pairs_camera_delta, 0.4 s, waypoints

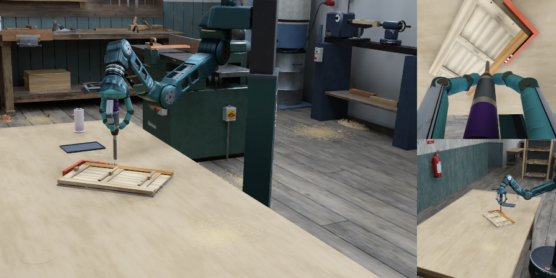R -298 -42 1779, -1 98 22, 12 -22 97, 23, tips 0 -21 151, 17 10 151, -17 10 150. Base. Camera 593, 3 -97 -26

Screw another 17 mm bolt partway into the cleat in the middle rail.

position x=+2 y=+2 z=-1 rotation rx=-0.2 ry=+0.0 rz=+0.1 grip=-15 thumb thumb_x=+2 thumb_y=+24 thumb_z=-13 index index_x=-23 index_y=-24 index_z=-19 middle middle_x=+15 middle_y=-15 middle_z=-10
